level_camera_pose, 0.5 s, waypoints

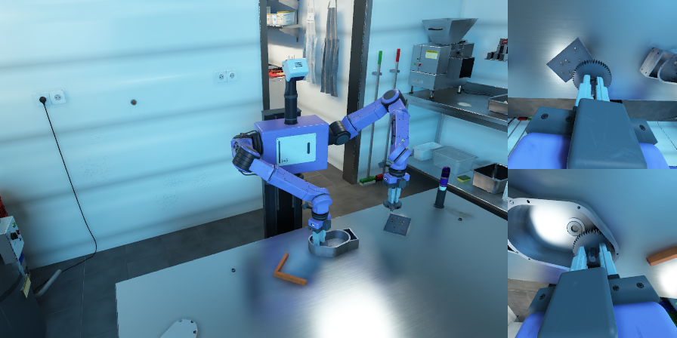R 230 919 1190, 0 100 1, -71 1 -71, 26. L 564 790 1290, -1 100 0, -97 -1 -23, 11. Base. Camera 964, -2 43 90, 100 5 0
R557730548500600501429501429026 L641697573499600500403499477011 B500500500

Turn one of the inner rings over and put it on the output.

R554719547500600501429501430026 L623699565499600500409499458000
